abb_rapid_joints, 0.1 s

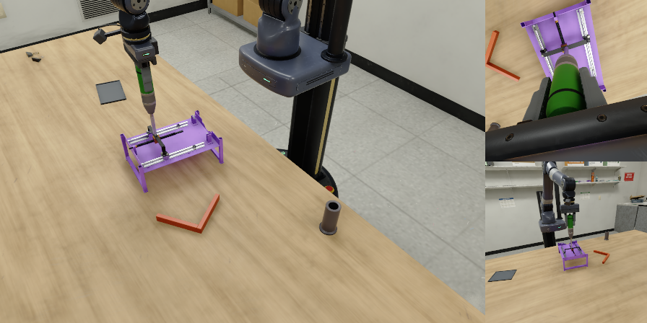R joints -7 42 70 0 68 14, 581 62 296, 0 -1 -100, -12 -99 1, 37. Torso joints 590. Base. Camera 928 939 842, -45 -59 -67, -80 60 1
MoveAbsJ [-6.9,42.3,69.8,-0.3,67.6,14.0], vmax, fine, tool0;
g_MoveTo 36.6;
Set_torso [589.6];
Set_base [0.0,0.0,0.0];

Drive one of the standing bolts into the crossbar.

MoveAbsJ [-6.9,42.1,69.9,-0.4,67.7,14.0], vmax, fine, tool0;
g_MoveTo 0.0;
